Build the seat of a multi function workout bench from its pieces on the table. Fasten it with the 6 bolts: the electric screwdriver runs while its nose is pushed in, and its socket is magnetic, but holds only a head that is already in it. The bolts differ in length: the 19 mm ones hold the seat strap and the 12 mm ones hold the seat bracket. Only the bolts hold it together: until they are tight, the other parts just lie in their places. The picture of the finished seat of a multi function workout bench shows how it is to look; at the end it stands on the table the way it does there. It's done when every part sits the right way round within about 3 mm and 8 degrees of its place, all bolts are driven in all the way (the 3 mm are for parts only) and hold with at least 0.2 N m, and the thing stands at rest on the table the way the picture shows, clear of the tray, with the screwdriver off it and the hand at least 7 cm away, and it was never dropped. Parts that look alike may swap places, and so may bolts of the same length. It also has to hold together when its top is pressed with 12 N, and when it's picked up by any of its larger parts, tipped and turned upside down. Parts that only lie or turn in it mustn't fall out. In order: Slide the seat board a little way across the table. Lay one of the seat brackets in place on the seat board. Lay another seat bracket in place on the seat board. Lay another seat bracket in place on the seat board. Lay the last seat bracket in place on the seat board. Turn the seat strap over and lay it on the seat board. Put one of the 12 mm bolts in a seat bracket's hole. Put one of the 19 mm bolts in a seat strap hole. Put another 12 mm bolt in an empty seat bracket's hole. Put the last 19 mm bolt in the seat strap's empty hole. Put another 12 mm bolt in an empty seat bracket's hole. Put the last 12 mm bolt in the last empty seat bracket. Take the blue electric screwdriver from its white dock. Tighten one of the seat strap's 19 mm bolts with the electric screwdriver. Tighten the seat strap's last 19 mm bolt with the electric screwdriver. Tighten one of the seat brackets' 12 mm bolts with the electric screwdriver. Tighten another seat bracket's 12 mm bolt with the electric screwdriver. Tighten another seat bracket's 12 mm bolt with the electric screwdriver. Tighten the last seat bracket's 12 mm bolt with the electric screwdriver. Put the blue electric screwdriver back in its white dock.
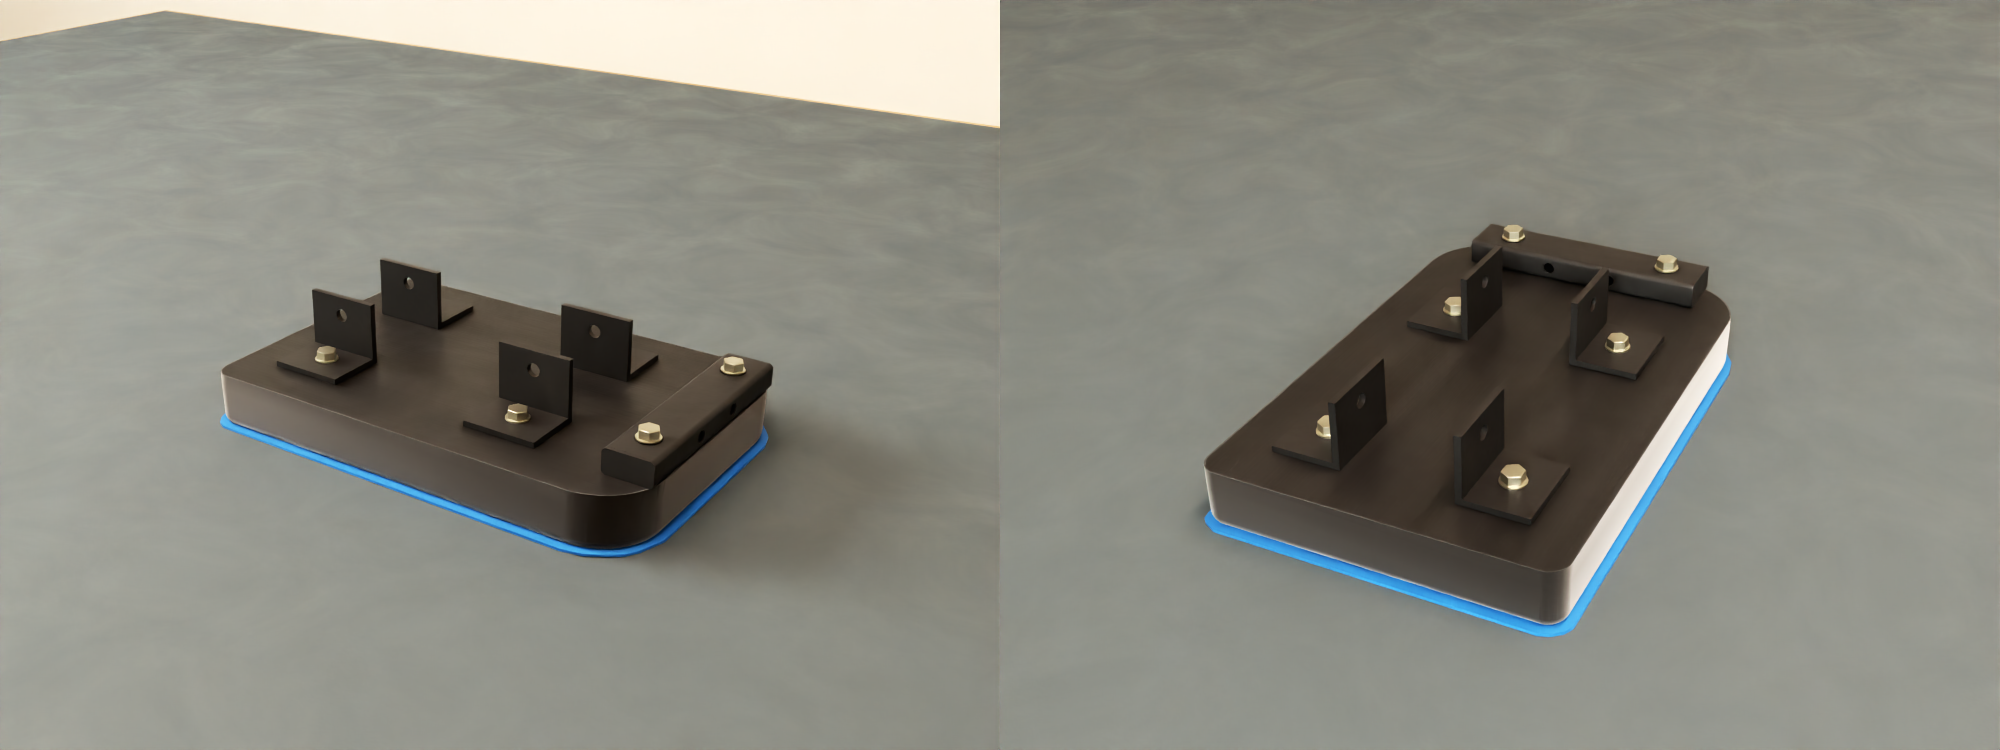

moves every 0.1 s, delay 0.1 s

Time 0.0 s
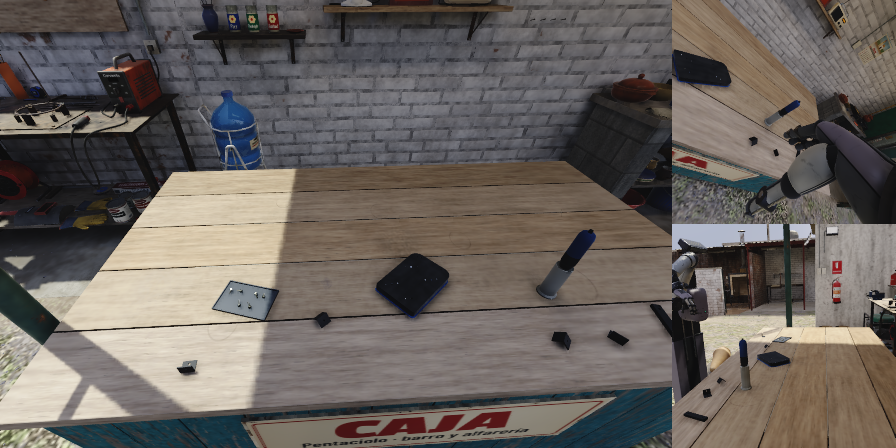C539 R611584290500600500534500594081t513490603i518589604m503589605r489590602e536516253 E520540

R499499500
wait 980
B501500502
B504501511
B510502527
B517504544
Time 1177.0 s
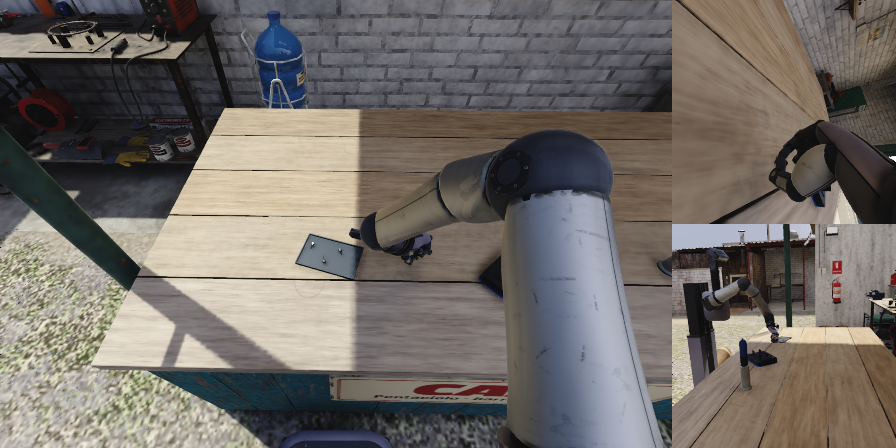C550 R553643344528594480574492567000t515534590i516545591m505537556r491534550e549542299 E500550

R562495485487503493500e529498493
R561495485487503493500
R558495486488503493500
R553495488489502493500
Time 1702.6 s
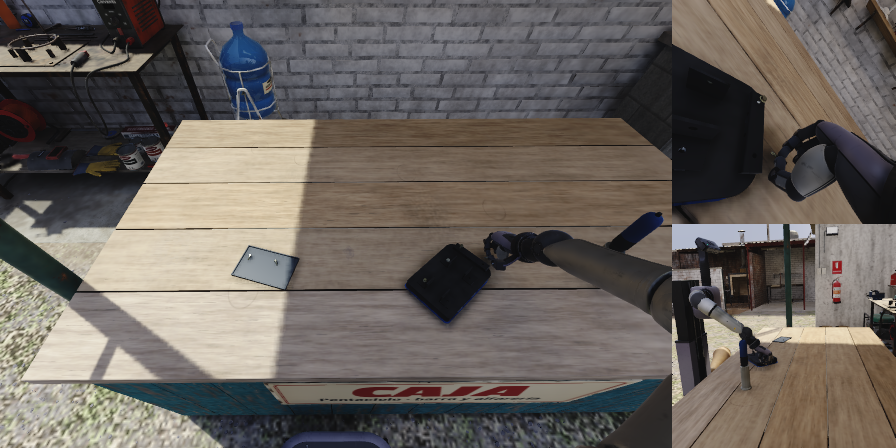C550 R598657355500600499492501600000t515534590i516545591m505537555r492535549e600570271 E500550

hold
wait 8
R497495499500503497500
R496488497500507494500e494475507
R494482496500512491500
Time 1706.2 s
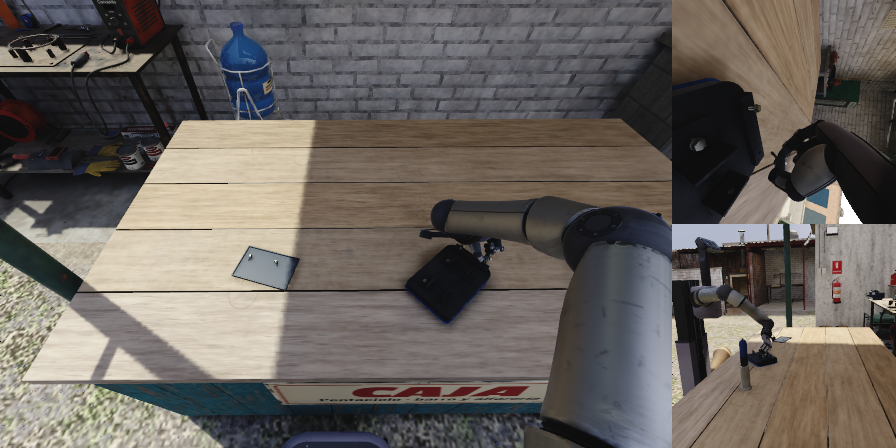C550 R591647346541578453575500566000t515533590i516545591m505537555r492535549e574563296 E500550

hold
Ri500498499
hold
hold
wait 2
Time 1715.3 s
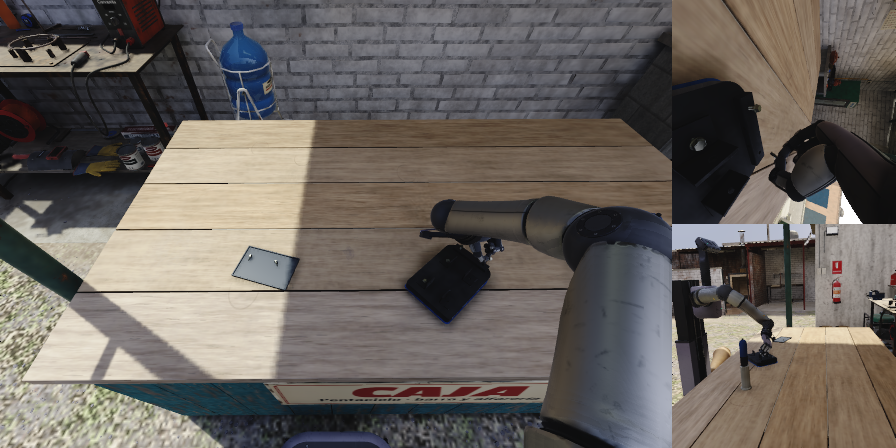C550 R591647346541578453575500566000t515534590i516545591m505537555r492535549e574563296 E500550

hold
hold
hold
hold
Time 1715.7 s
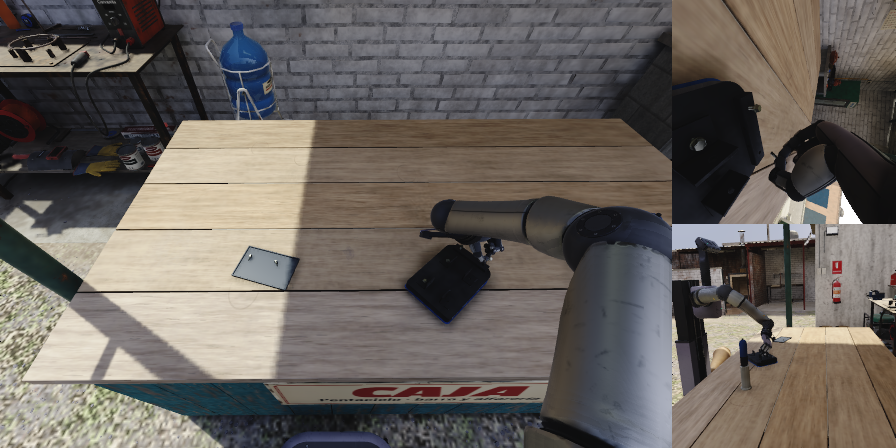C550 R591647346541578453575500566000t515534590i516545591m505537555r492535549e574563296 E500550

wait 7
Rt500503498
hold
hold
hold
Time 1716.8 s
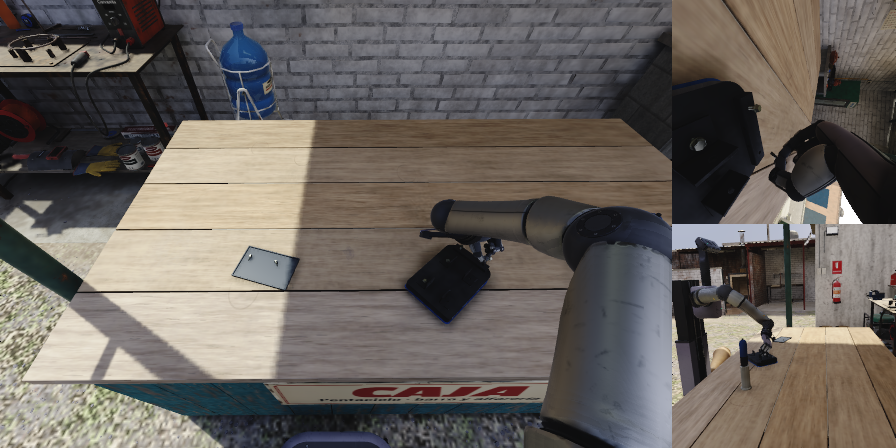C550 R591647346541578453575500566000t515534590i516545591m505537555r492535549e574563296 E500550

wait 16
Ri500497498
hold
hold
hold
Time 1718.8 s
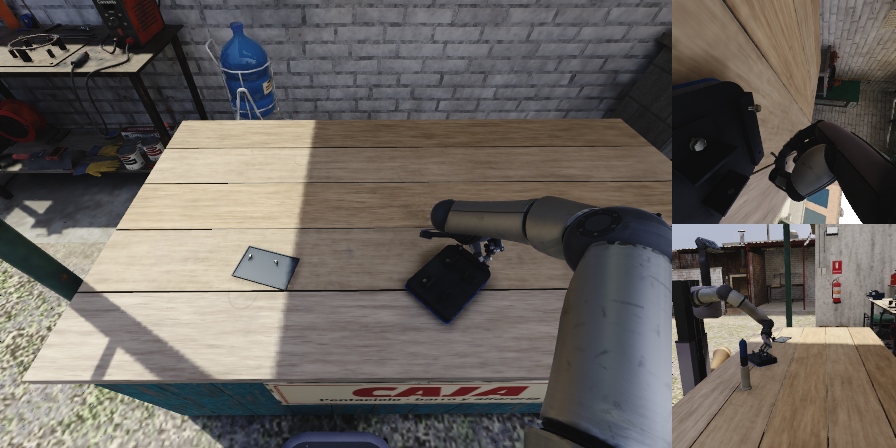C550 R591647346541578453575500566000t515534590i516545591m505537555r492535549e574563296 E500550

hold
hold
hold
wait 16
R499501499497500497500t500504498
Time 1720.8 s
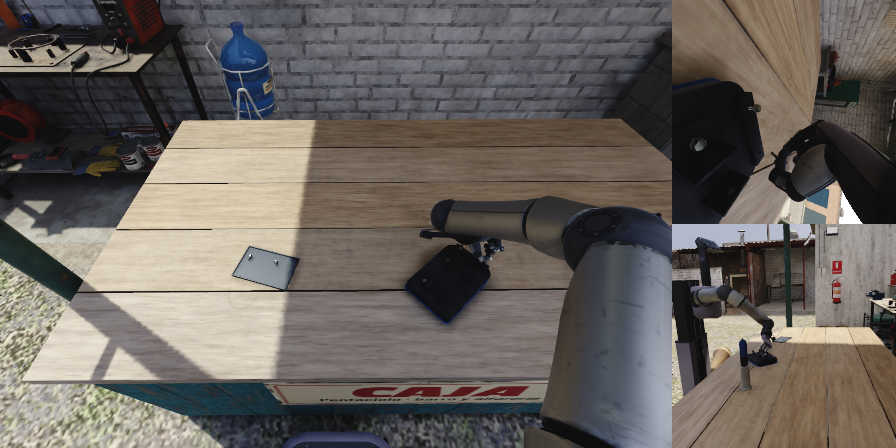C550 R591647346541578453575500566000t515534590i516545591m506537555r492535549e574563296 E500550

R500504498492500493500i501496498m500500499r500501499
R500507498489500491500
R500507499489500490500
R500506499491500492500
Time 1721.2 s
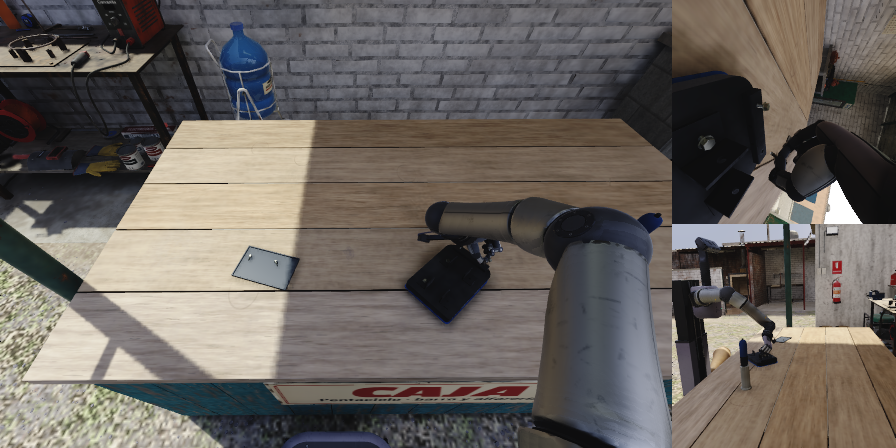C550 R591648346547570446575500566000t515534590i516545591m506537554r492536548e569567299 E500550

R499504499493500493500
R500502499495500495500
R499501499496500496500
R500500499
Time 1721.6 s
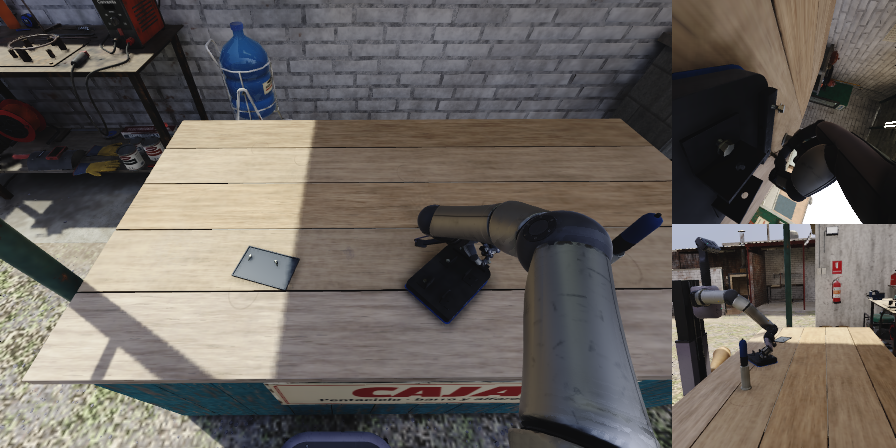C550 R592649345552563441575499566000t515534590i516545591m506537554r492536548e565570301 E500550

hold
hold
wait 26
Rt501504498
hold
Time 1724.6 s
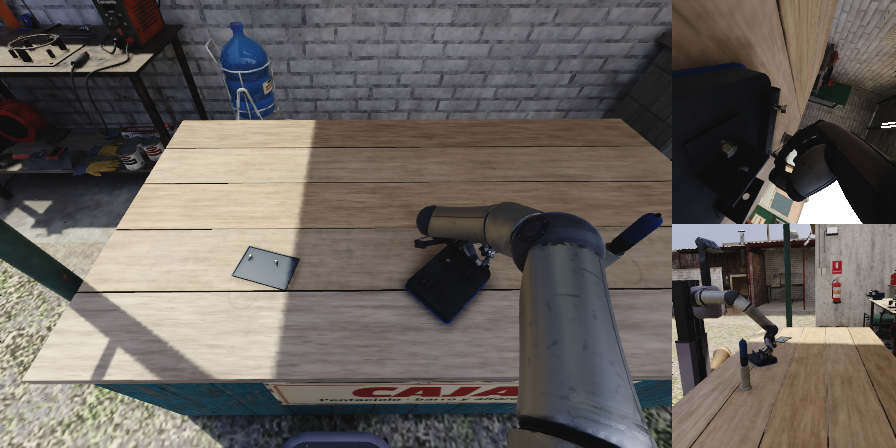C550 R592650345552561441575499566000t515534590i516545591m506537554r492536548e565571301 E500550

hold
hold
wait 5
R500501500499500500500
hold
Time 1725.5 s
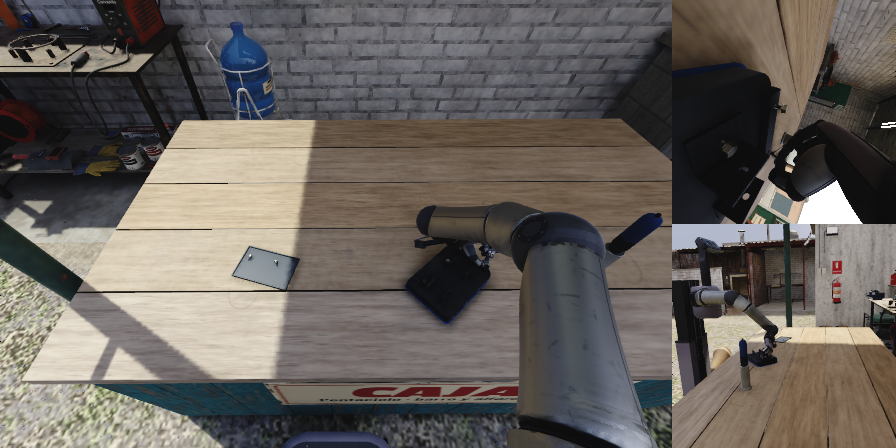C550 R592650345552561441575499566000t515534590i516545591m506537554r492536548e565571301 E500550

hold
R499500499
hold
R499500498499500499500
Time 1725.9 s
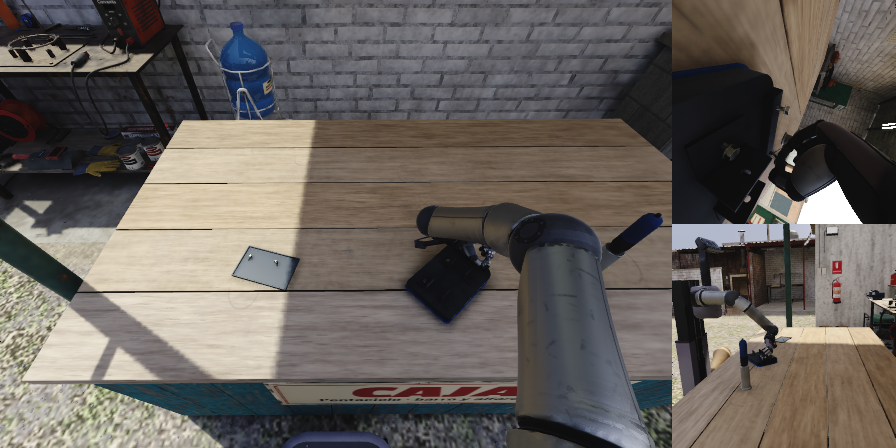C550 R592650345552561440575500566000t515534590i516545591m506537554r492536548e565572301 E500550

R499501499497500497500
R499501499495500496500
R499501500494500495500
R499501500494500494500
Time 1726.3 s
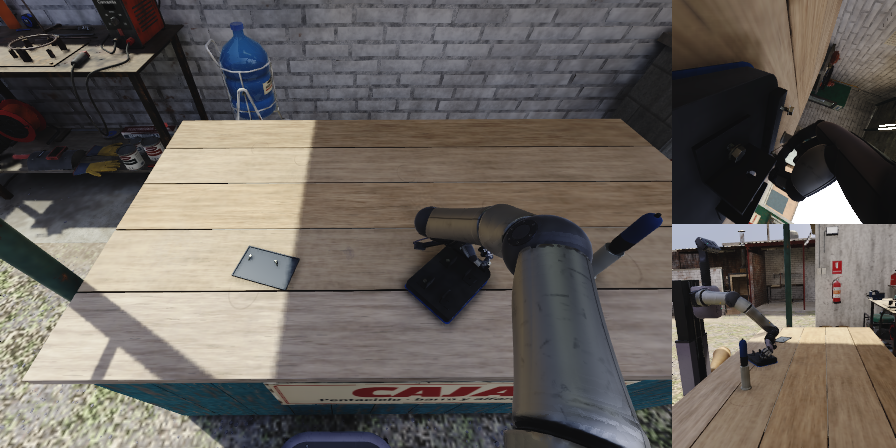C550 R592650345554556438575500566000t515533590i516545591m506537554r492536548e562574302 E500550

R499501500493499494500
R499501500493499494500
R498500500493500494500
R498501500495500495500
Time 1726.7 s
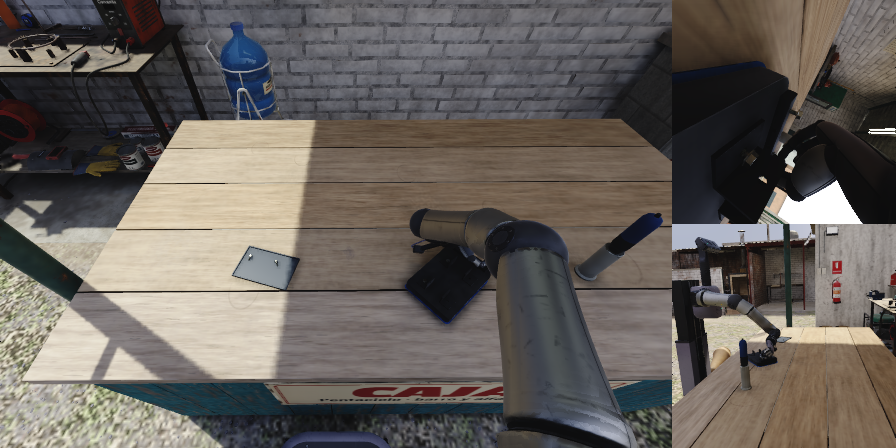C550 R592650345558549434575500566000t515533591i516545591m506537554r492536548e560577303 E500550

R497501501496500496500
hold
R498499501
hold
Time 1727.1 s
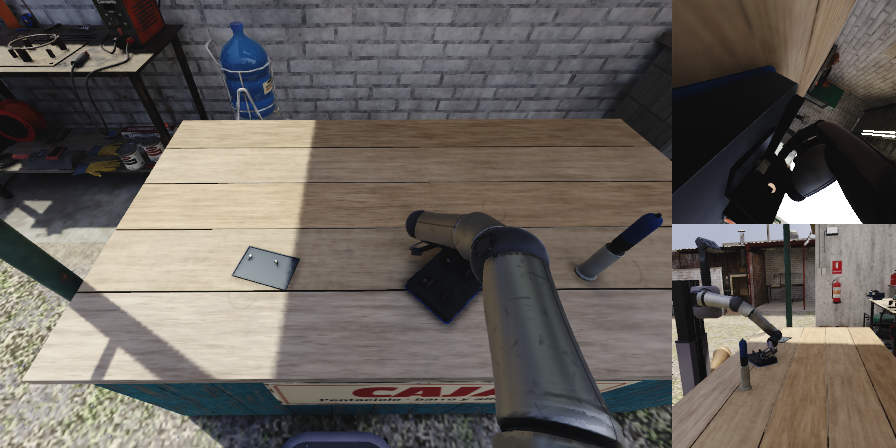C550 R591651346559543432575500566000t515533591i516545591m506537554r492536548e556581303 E500550

R498500501
hold
hold
R499500500
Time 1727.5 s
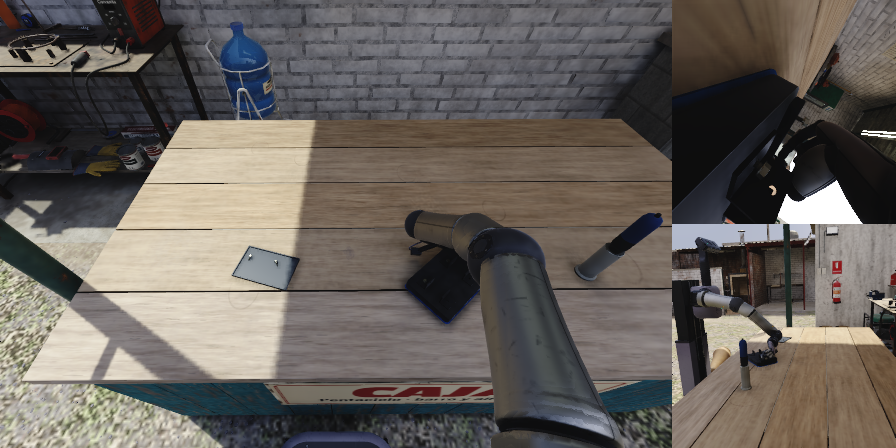C550 R591651346560543432575500566000t516533591i516545591m506537554r492536548e555582303 E500550

Ri500497498
hold
hold
hold
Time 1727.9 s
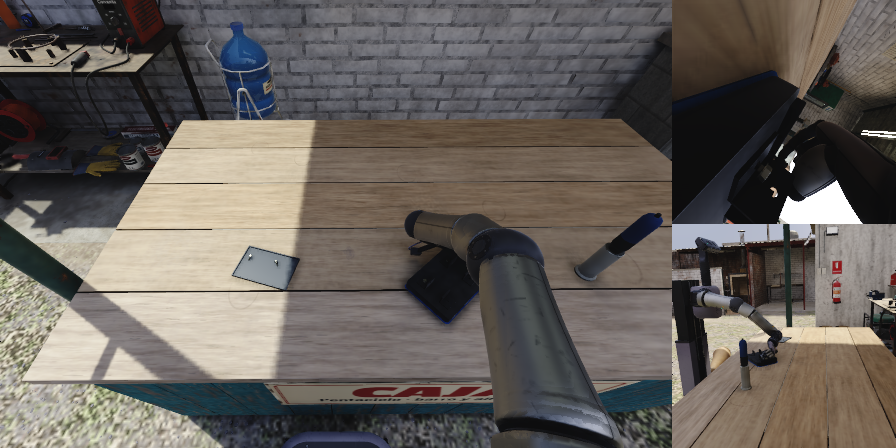C550 R591651346560543432575500566000t515533591i516545591m506537554r492536548e555582303 E500550

hold
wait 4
Rt500505497
hold
R499500500
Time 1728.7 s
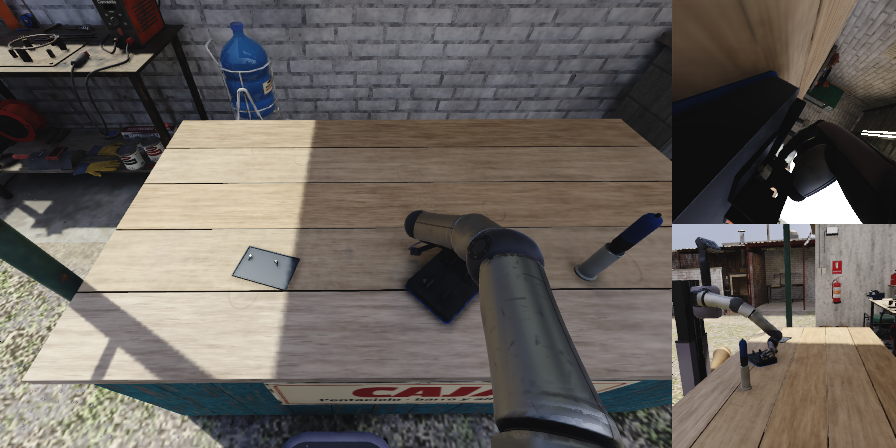C550 R591651346560543432575500566000t515533590i516545591m506537554r492536548e555582303 E500550

hold
hold
hold
hold
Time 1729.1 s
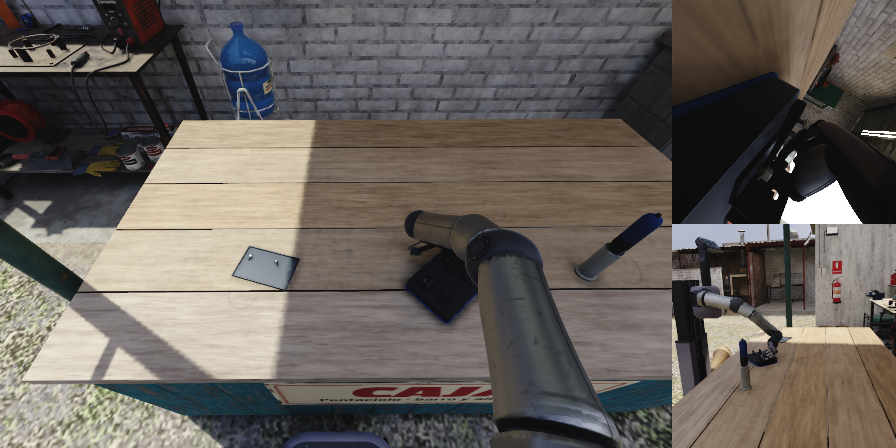C550 R591652346560543432575500566000t515533590i516545591m506537554r492536548e555582303 E500550

hold
hold
hold
hold
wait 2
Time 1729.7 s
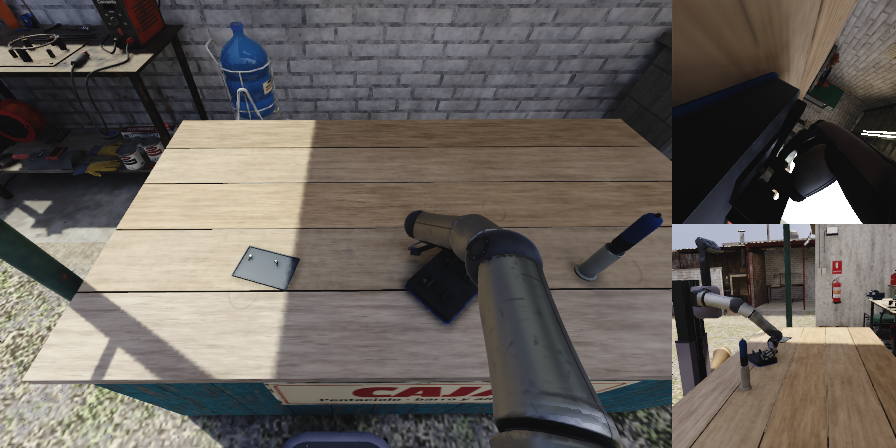C550 R591652346560543432575500566000t515533590i516545591m506537554r492536548e555583303 E500550

hold
hold
hold
hold
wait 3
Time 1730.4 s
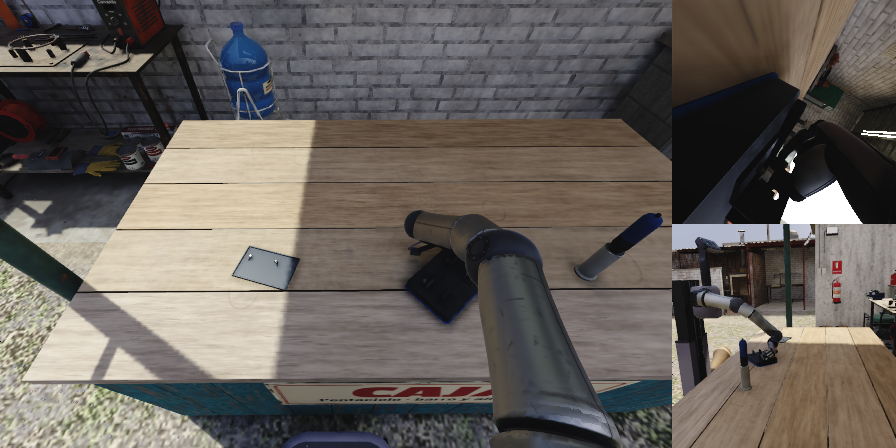C550 R591652346560543432575500566000t515533590i516545591m506537554r492536548e555583303 E500550

hold
hold
hold
hold
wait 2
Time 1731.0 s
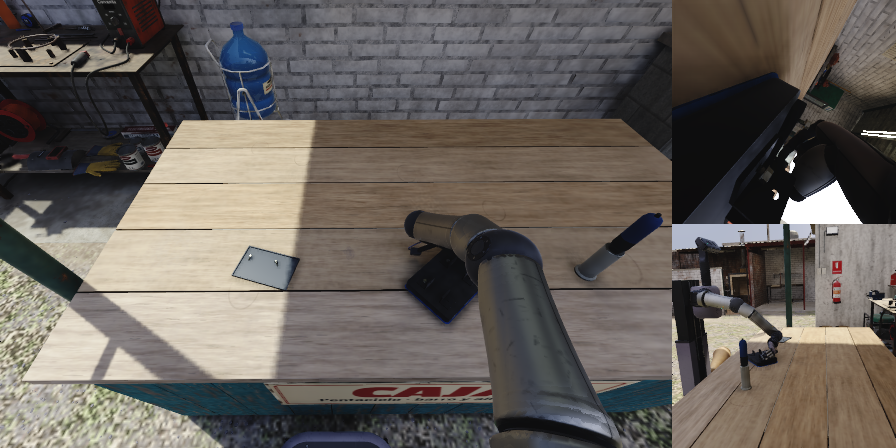C550 R591652346560543432575500566000t515533590i516545591m506537554r492536548e555583303 E500550

hold
hold
hold
hold
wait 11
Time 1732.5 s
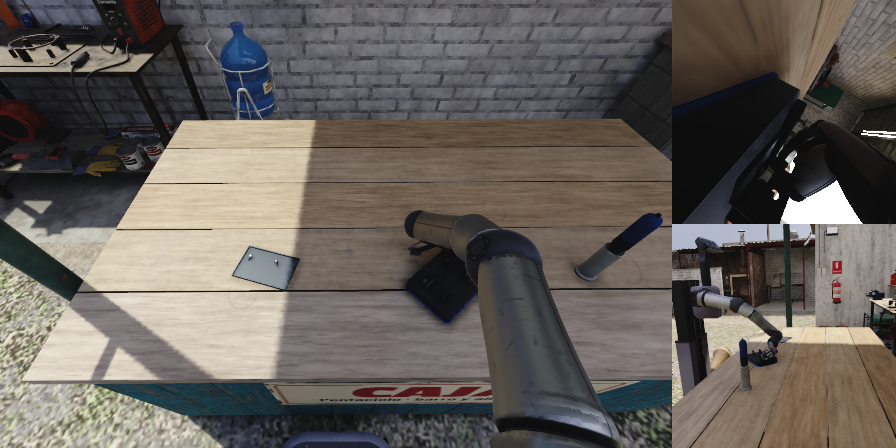C550 R591652346560543432575500566000t515533590i516545591m506537554r492536548e555583303 E500550

hold
hold
hold
hold
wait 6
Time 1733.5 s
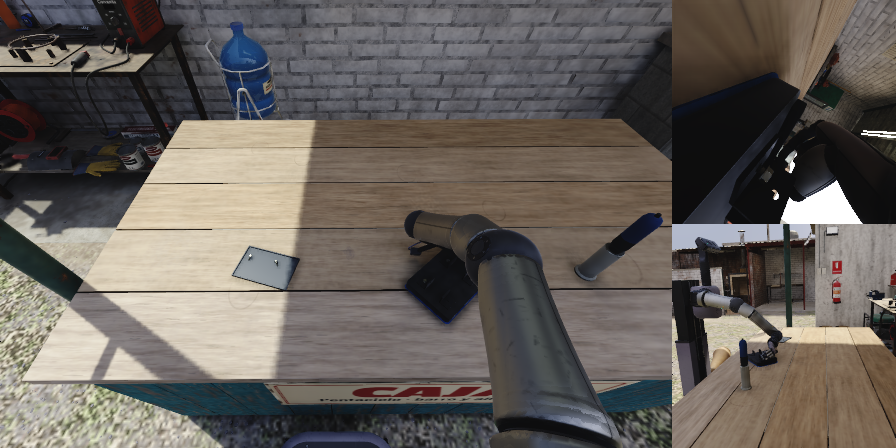C550 R591652346560543432575500566000t515533590i516545591m506537554r492536548e555583303 E500550

hold
hold
hold
hold
hold
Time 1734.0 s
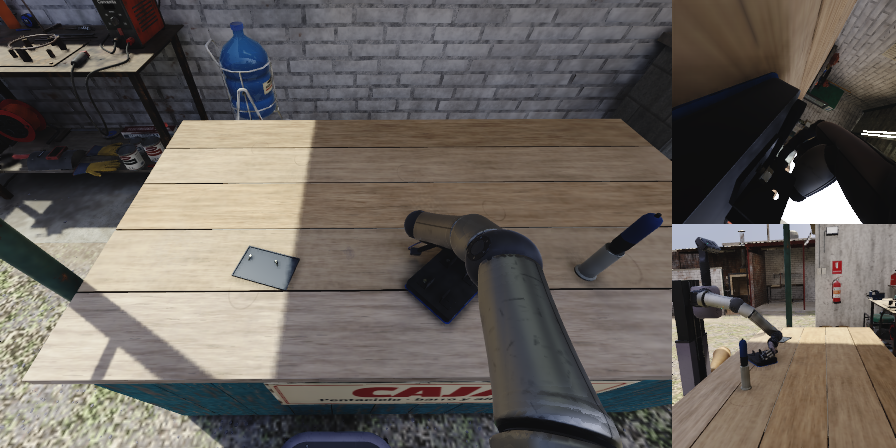C550 R591652346560543432575500566000t515533590i516545591m506537554r492536548e555583303 E500550

hold
hold
hold
hold
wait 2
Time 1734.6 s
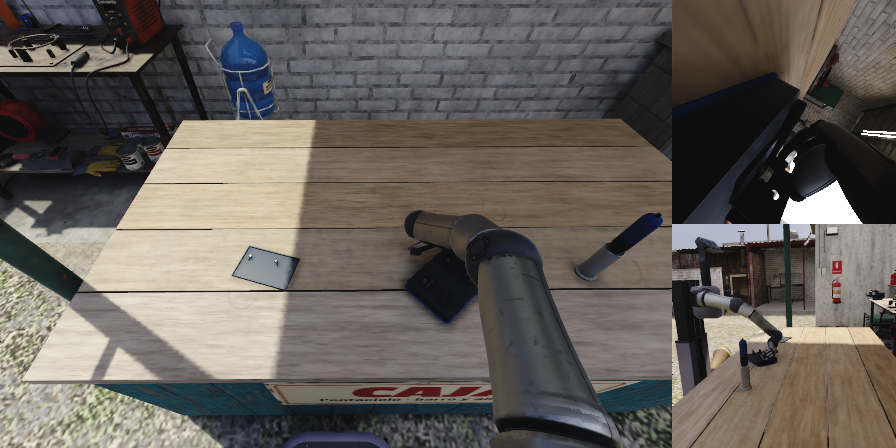C550 R591652346560543432575500566000t515533590i516545591m506537554r492536548e555583303 E500550

hold
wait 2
Rt500504498i500498499
Rt500501500i500499500
Rt500499500i500501500
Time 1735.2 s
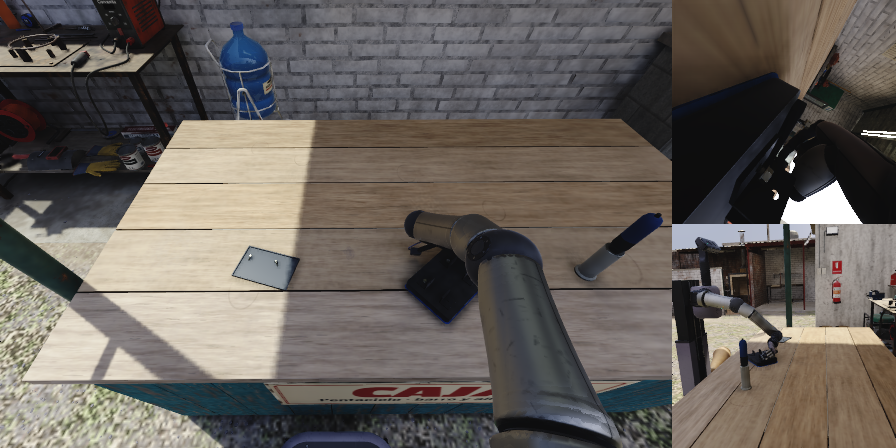C550 R591652346560543432575500566000t515533590i516545591m506537554r492536548e555583303 E500550

Rt500497500i500502500
Rt500496500i499504500
Rt500492500i499508500m500500503r500499503
Ri499507500m500500505r500499504
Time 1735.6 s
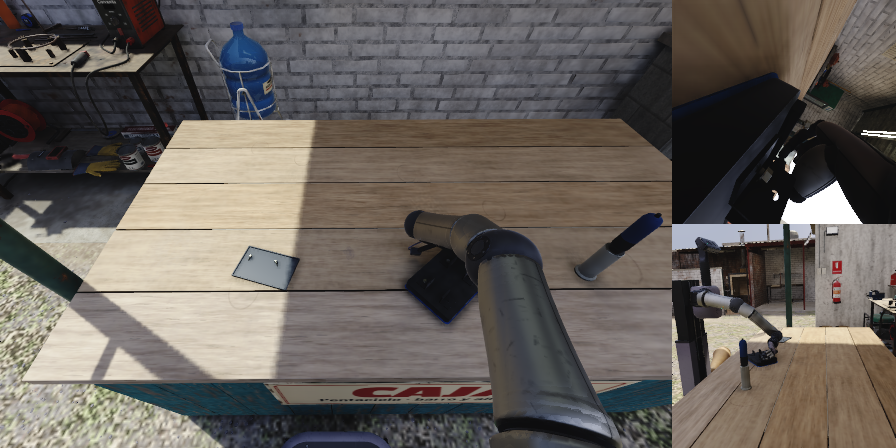C550 R591652346560543432575500566000t515530590i515548591m506537554r492536548e555583303 E500550

Ri499505500m500500505r500499505
Rt500497500m500500505r500499504
Rr500499503
R499498499501500500500t499498500
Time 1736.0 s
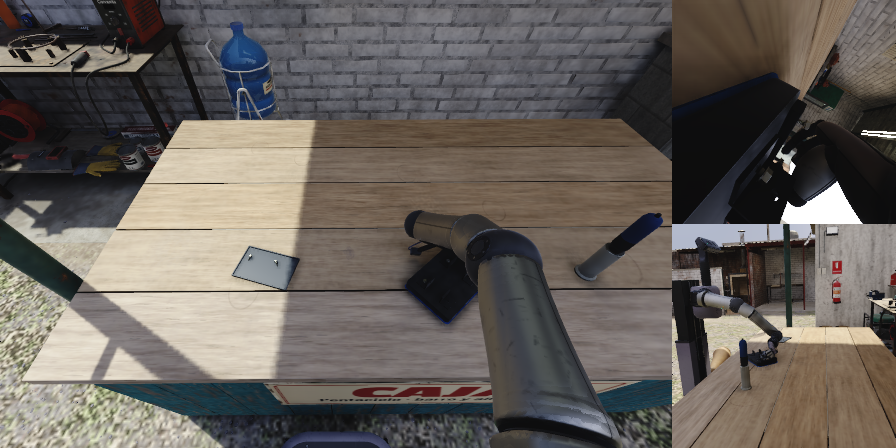C550 R591652346560543432575500566008t515525590i515554591m506537560r492534553e555583303 E500550

R498492500504500503500r500500501
R497486501508500507500
R497481502512500510500e524466495
R497481502513500511500t500501500
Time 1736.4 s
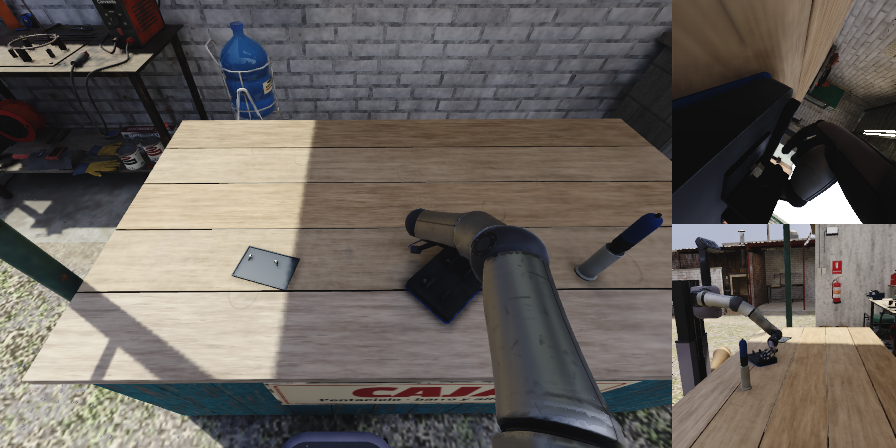C550 R591650347558549435575500566010t514523590i515555591m506537562r492534555e559576303 E500550

R498485501510500509500
R498492500506500505500
hold
hold
